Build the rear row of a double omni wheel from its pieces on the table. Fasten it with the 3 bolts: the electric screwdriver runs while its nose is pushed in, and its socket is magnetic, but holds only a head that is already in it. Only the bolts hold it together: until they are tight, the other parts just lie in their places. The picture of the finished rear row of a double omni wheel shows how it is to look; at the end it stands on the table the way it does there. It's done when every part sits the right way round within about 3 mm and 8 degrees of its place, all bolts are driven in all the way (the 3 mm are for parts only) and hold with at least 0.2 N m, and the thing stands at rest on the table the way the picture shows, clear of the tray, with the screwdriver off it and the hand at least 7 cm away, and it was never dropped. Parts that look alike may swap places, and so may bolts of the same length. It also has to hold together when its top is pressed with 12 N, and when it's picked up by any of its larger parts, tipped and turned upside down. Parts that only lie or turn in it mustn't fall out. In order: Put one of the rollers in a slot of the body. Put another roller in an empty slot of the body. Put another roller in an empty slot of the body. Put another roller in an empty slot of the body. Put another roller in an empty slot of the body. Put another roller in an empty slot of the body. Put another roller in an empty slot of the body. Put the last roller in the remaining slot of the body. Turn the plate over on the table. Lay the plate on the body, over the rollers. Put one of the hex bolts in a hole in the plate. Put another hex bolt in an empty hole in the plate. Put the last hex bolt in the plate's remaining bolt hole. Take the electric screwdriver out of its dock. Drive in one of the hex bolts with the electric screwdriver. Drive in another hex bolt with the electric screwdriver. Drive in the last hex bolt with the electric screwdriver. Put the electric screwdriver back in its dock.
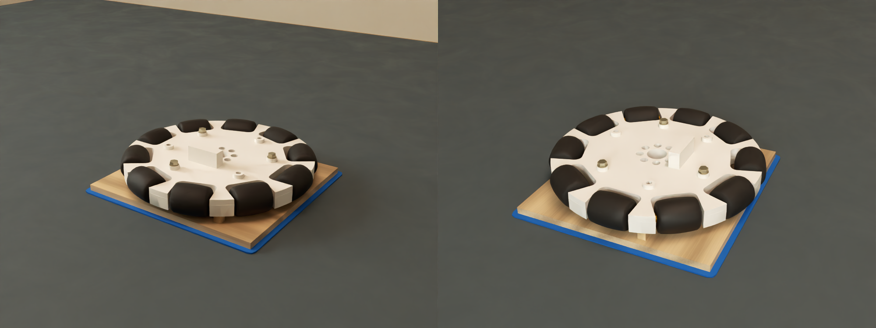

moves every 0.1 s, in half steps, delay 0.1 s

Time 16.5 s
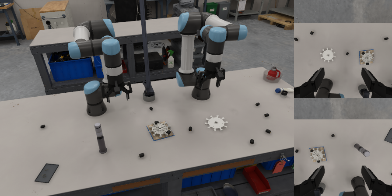C534 R465644469500600500402500481085 L584642490500600500402500481085

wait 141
R493504503500502500460
R480510509500504500460
R462518517500510500460
R439528524500514500476
R423534530500518500500
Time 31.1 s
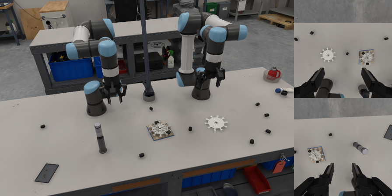C534 R459647472500600500401500486038 L584642490500600500402500481085

R413540531500520500500
R409544534499522502500
R409544534499522502500
R409540534499522502500
R408540533502522501500
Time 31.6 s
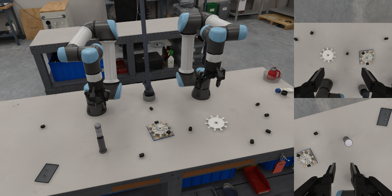C534 R435658481501600500400501505037 L584642490500600500402500481085

R409538534501522503500
R408540536501522503500
R409540534501522503500
R405542536501522503500
R410540537499522502500
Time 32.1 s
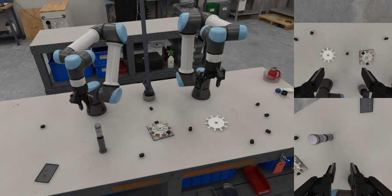C534 R410669490501600500403501526037 L584642490500600500402500481085

R414542534499522502500
R414544534501522503500
R411544535502522501500
R409542534502522501500
R408544536501522503500
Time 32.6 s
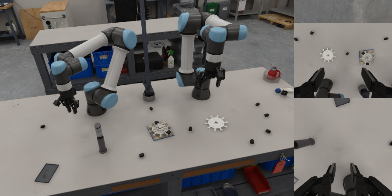C534 R387681500502600500411502545037 L584642490500600500402500481085

R407544537501522503500
R407542535501522503500
R409538531501522503500
R406540532501524503500
R408540533501522503500
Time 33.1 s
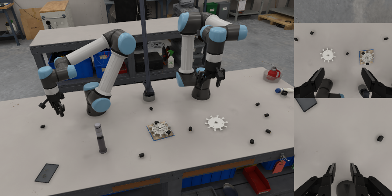C534 R364691508501600499421502561037 L584642490500600500402500481085

R410542532501522503500
R411544530501522503500
R412548529501522503500
R412548529501522503500
R414546530501520503500
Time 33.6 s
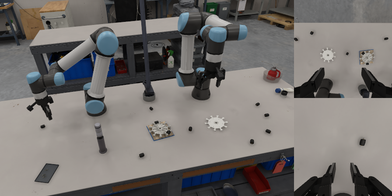C534 R338705517501600499437501577037 L584642490500600500402500481085

R420542528501518503500
R429538525501516503500
R447530517501512503500
R467526508501508503500
R484516504
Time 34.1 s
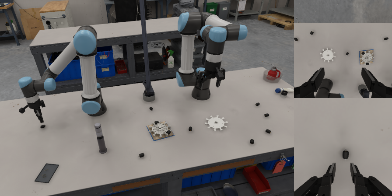C534 R320715524501600500449501586037 L584642490500600500402500481085

R495506501
hold
hold
R498500499
hold
hold
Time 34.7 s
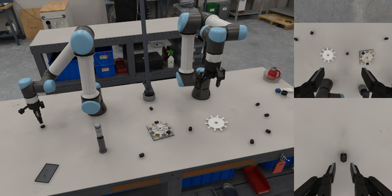C534 R319716524500600500449500586037 L584642490500600500402500481085

R500502500
R497516501500502500500
R496532500
R498544499500502500500
R501546498500502500500
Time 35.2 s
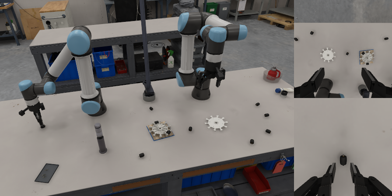C534 R318721524500600500450500587037 L584642490500600500402500481085

R503534499
R502520501
R499506502
hold
R500500500
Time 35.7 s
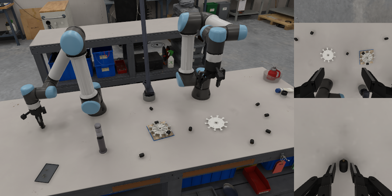C534 R319727524500600500451500587037 L584642490500600500402500481085

R500500500500500500463
hold
hold
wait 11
R500498500
R503484499
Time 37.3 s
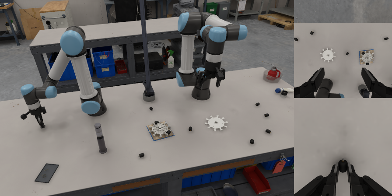C534 R319727524500600500451500587020 L584642490500600500402500481085

R509466496
R528446484498498499500
R549438473499496497500
R566438465499496495500
R578444461500496493500
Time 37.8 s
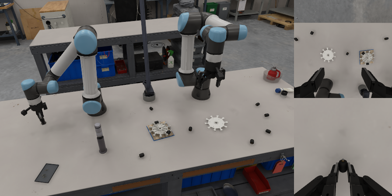C534 R326715520500600499449501586020 L584642490500600500402500481085

R586450454498494492500
R587460452498494492500
R588464451498494492500
R587464450498494492500
R586462451496494491500
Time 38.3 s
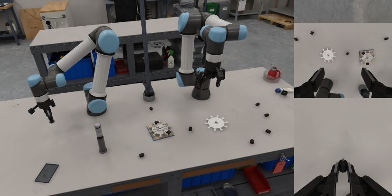C534 R349703508505600498445505584020 L584642490500600500402500481085

R588458451496494491500
R590458452498494492500
R590462452498494492500
R592470456496494491500
R599472457495494492500
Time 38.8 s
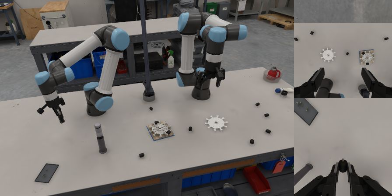C534 R373693495511599497441509580020 L584642490500600500402500481085

R602474463495494492500
R602476471496494491500
R601480477496492491500
R603486481496492491500
R606494487496494491500
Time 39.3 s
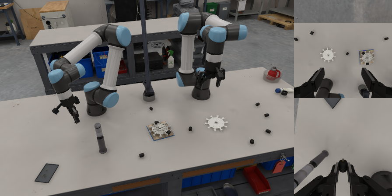C534 R400687487517598495437515576020 L584642490500600500402500481085

R611500495496494491500
R611506502495494492500
R610512508495492492500
R607516516496492491500
R610518522496494491500
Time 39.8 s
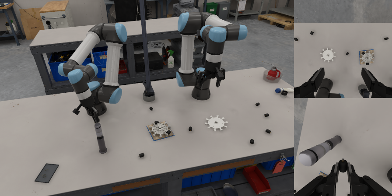C534 R429688487523597493433521572020 L584642490500600500402500481085

R606522529495494492500
R602528536495494492500
R599532541496494491500
R597534545496494491500
R594536545495494492500
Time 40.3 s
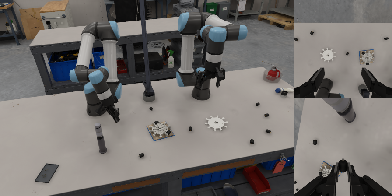C534 R456694496529595491431527567020 L584642490500600500402500481085

R593536543495494492500
R593536543495494492500
R591536543495496492500
R591538546495496492500
R590542545496494491500
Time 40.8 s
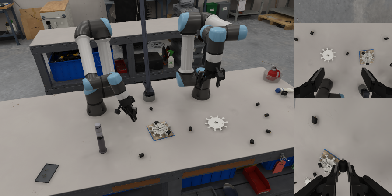C534 R481704507533594489430533563020 L584642490500600500402500481085

R586546543498494492500
R581548540497494493500
R569546533497496493500
R551542524497496493500
R531536514
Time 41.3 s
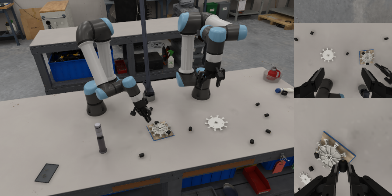C534 R502716517538592488428537559020 L584642490500600500402500481085

R515530507
R503518502
hold
hold
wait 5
R501504498
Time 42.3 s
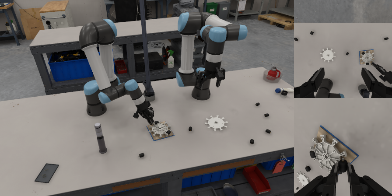C534 R505721518539591487428539558020 L584642490500600500402500481085

R504512498
R504516498
R501516498
R501512498
R501510498
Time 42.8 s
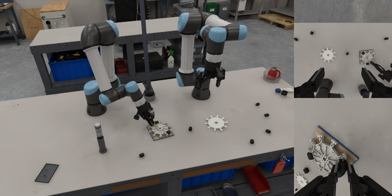C534 R505723518539591487428539558020 L584642490500600500402500481085

R501506498
R499504497
R499502497496500502500
R501504498491500506500
R503504499485500510500
